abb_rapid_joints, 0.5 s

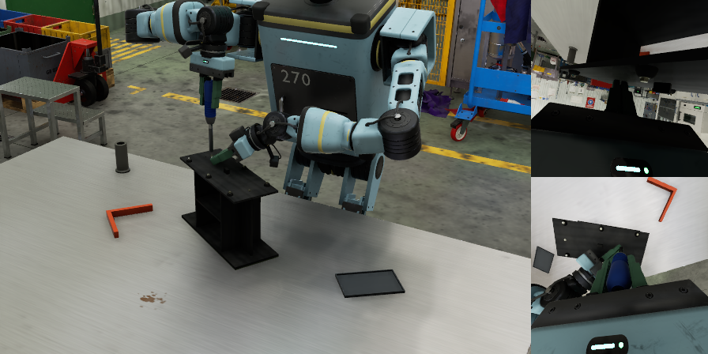R joints 113 36 -79 116 94 -101 88, 415 -136 365, 13 -2 -99, -13 -99 1, 29. L joints 85 22 -93 111 45 -33 -152, 407 -124 205, 22 -81 -55, 96 26 1, 2. Torso joints 481. Base. Camera 1841 858 966, -78 -45 -42, -50 86 1
T_ROB_R: MoveAbsJ [113.2,36.0,-78.6,116.0,94.5,-101.4,87.8], vmax, fine, tool0;
T_ROB_R: g_MoveTo 29.1;
T_ROB_L: MoveAbsJ [85.2,22.2,-93.2,110.5,44.9,-32.7,-152.3], vmax, fine, tool0;
T_ROB_L: g_MoveTo 1.8;
Set_torso [481.5];
Set_base [0.0,0.0,0.0];

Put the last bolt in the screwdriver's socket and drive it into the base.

T_ROB_R: MoveAbsJ [103.7,33.4,-66.7,115.9,89.8,-110.7,88.2], vmax, fine, tool0;
T_ROB_R: g_MoveTo 0.4;
T_ROB_L: MoveAbsJ [85.4,21.9,-93.3,110.3,45.1,-33.3,-152.2], vmax, fine, tool0;
T_ROB_L: g_MoveTo 2.8;
Set_torso [479.8];
Set_base [-0.1,-0.1,0.0];
